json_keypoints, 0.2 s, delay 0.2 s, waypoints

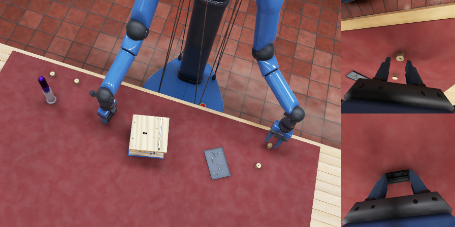R 544 -312 15, 0 0 -100, -98 18 0, 59. L 429 496 48, 32 -11 -94, 29 96 -1, 42. Base. Camera 1170 51 1660, -41 -4 -91, -29 95 9
{"right": {"points": [543.2, -311.7, 134.9, 582.4, -319.4, 15.1, 504.9, -305.2, 14.7]}, "left": {"points": [391.2, 508.4, 161.0, 438.1, 525.5, 47.6, 420.0, 466.2, 48.1]}, "base": [0.0, 0.0, 0.000]}

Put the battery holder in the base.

{"right": {"points": [543.7, -311.8, 144.9, 578.1, -318.5, 24.9, 509.2, -306.1, 24.9]}, "left": {"points": [392.6, 507.9, 162.0, 437.7, 525.8, 48.0, 420.0, 466.4, 48.5]}, "base": [0.0, 0.6, 0.000]}
